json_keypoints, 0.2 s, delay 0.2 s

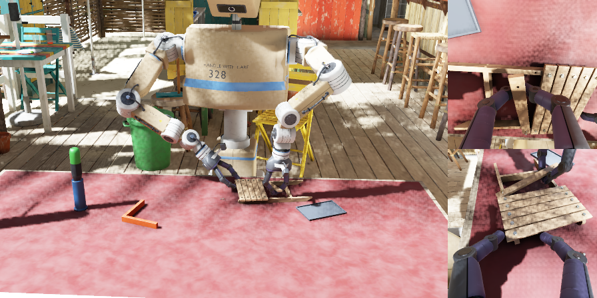R 272 27 28, 9 76 -65, 99 -12 0, 58, tips 0 -37 146, 0 37 147. L 347 183 29, -6 -10 -99, 34 -94 7, 0, tips 0 5 143, 0 -5 143. Base. Camera 1926 194 828, -92 -12 -37, -13 99 0
{"right": {"points": [261.1, -63.7, 105.3, 233.2, 31.5, 27.4, 310.4, 22.5, 27.6], "thumb": [0.0, -37.4, 146.1], "index": [0.0, 36.9, 146.6]}, "left": {"points": [353.4, 194.0, 148.4, 350.0, 173.2, 29.8, 343.3, 192.0, 28.4], "thumb": [0.0, 5.5, 143.2], "index": [0.0, -4.6, 142.9]}, "base": [0.0, 0.0, 0.000]}

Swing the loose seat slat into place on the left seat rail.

{"right": {"points": [260.9, -63.9, 105.3, 233.4, 31.4, 27.4, 310.1, 22.4, 27.7], "thumb": [0.0, -37.9, 146.0], "index": [0.0, 37.1, 146.5]}, "left": {"points": [352.4, 184.5, 155.3, 350.6, 164.5, 36.6, 345.3, 183.7, 35.1], "thumb": [0.0, -14.2, 131.8], "index": [0.0, 24.6, 123.6]}}
